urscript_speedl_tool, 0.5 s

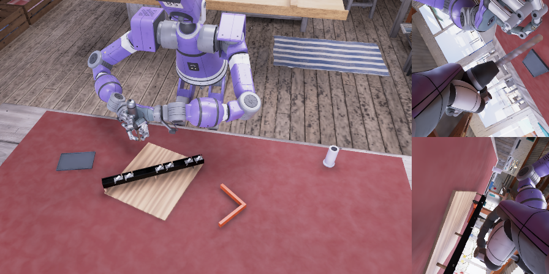R -292 1001 1003, 5 25 -97, 100 0 5, 0, tips 18 40 106, 20 51 108, 7 45 64, -10 42 58. L -328 855 941, -80 12 -59, 59 0 -81, 0, tips 36 -63 103, 20 -36 70, 6 -35 69, -9 -32 64. Base. Camera 1082, 0 70 72, 100 1 0

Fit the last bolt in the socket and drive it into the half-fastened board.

speedl(in_tool([0.000, 0.000, 0.000, 0.00, 0.00, 0.00]), a=5) # right
rq_move(255) # right
set_thumb([0.000, 0.000, 0.000]) # right
set_index([0.000, 0.000, 0.000]) # right
set_middle([0.000, 0.000, 0.000]) # right
set_ring([0.000, 0.000, 0.000]) # right
speedl(in_tool([0.007, -0.039, 0.001, -0.16, 0.12, -0.11]), a=5) # left
rq_move(255) # left
set_thumb([0.000, 0.000, 0.000]) # left
set_index([0.000, 0.000, 0.000]) # left
set_middle([0.000, 0.000, 0.000]) # left
set_ring([0.000, 0.000, 0.000]) # left
set_base([0.000, 0.000, 0.000])
